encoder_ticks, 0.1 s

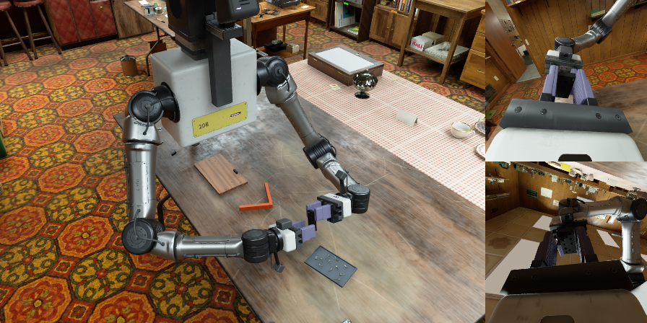R joints 39 26 -56 94 111 -37 -91, 504 38 224, 7 99 -16, -91 0 -42, 36. L joints 22 22 -23 92 123 -69 77, 488 80 259, -7 -99 15, -91 0 -42, 28. Torso joints 718. Base. Camera 1062 -515 1083, -67 41 -62, 54 84 -2
2488,2341,1409,3119,3313,1623,1008,36,2298,2300,1783,3099,3451,1258,2923,28,718,0,0,2048

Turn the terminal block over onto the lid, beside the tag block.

2492,2329,1404,3110,3305,1627,1011,36,2298,2300,1783,3099,3451,1258,2923,0,718,0,0,2048
